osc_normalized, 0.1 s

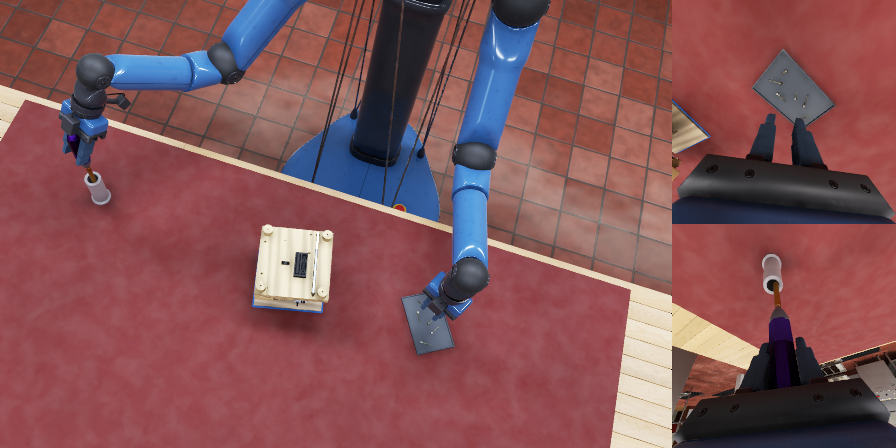R 562 -612 247, 45 -21 -87, 41 91 0, 34. L 606 258 108, 6 -12 -99, 45 89 -8, 26. Base. Camera 1170 51 1660, -41 -4 -91, -29 95 9

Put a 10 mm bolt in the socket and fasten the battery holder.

[0.055, 0.105, 0.048, 0.001, 0.000, 0.035, 0.50, -0.006, 0.009, -0.018, 0.002, 0.024, 0.186, 0.55, 0.000, 0.000, 0.000]
